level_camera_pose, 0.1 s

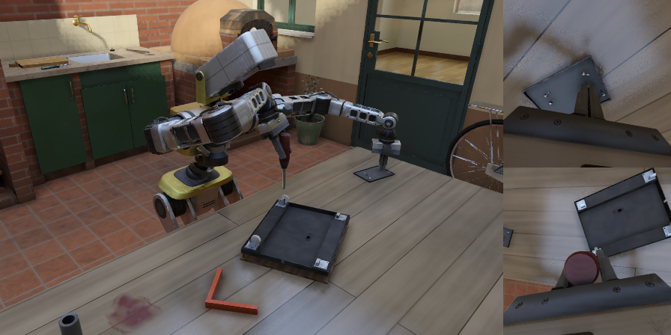R 115 519 1207, 41 89 -18, -50 5 -87, 35. L 562 725 1533, 0 100 0, 99 0 -17, 2. Base. Camera 748, 0 43 90, 100 -1 0
R529630552541589482450505413035 L640681633500600500599500483002 B500500500

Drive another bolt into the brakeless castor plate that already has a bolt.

R537630548553585497463520409025 L637678630497600495594501466000
